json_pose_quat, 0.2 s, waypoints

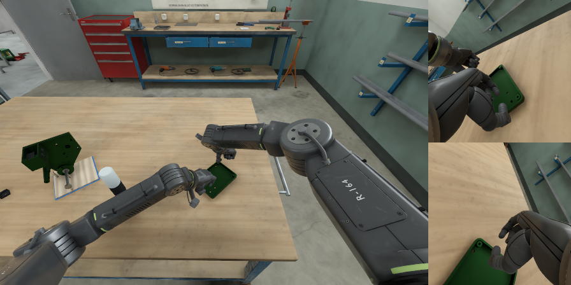R 612 -36 43, -10 10 -99, 70 -70 -14, 9, tips 15 24 90, 15 54 92, 5 36 63, -8 34 55, -18 32 50. L 470 29 44, 6 -6 -100, -70 70 -9, 9, tips 15 -24 90, 15 -55 92, 5 -36 62, -8 -34 55, -18 -33 50. Base. Camera 137 1 607, 72 0 -69, 0 -100 0
{"right": {"position": [0.612, -0.036, 0.043], "rotation": [0.064, -0.922, -0.381, 0.030], "gripper": 0.009, "thumb": [0.015, 0.024, 0.090], "index": [0.015, 0.054, 0.092], "middle": [0.005, 0.036, 0.063], "ring": [-0.008, 0.034, 0.055], "little": [-0.018, 0.032, 0.050]}, "left": {"position": [0.470, 0.029, 0.044], "rotation": [0.017, -0.383, 0.923, -0.041], "gripper": 0.009, "thumb": [0.015, -0.024, 0.090], "index": [0.015, -0.055, 0.092], "middle": [0.005, -0.036, 0.062], "ring": [-0.008, -0.034, 0.055], "little": [-0.018, -0.033, 0.050]}, "base": [0.000, 0.000, 0.000]}

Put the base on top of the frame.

{"right": {"position": [0.612, -0.036, 0.036], "index": [0.015, 0.055, 0.091]}, "left": {"position": [0.470, 0.029, 0.038], "index": [0.015, -0.054, 0.092], "middle": [0.005, -0.037, 0.062], "little": [-0.018, -0.033, 0.049]}}
